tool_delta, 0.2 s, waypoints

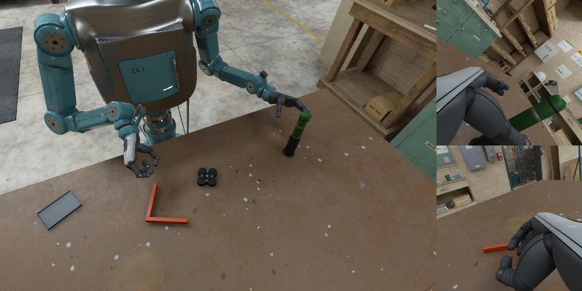R -179 635 387, 76 58 -29, -35 0 -93, 5, tips 18 33 106, 18 62 108, 6 43 74. L 295 592 604, 7 -1 -100, -99 -10 -7, 96, tips 15 13 123, 21 -106 124, 4 -106 126. Base. Camera 744, 2 79 61, 100 -3 0

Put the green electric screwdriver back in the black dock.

done
